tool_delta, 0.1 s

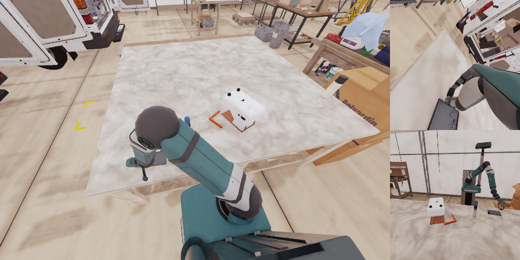R -338 754 298, -1 96 29, -100 -3 7, 11, tips 16 29 124, 15 66 125, 6 44 66. Base. Camera 800, 0 80 59, 100 0 0

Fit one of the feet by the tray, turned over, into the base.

R500506499505516519489t500503499i501497499m500500500 B500500500
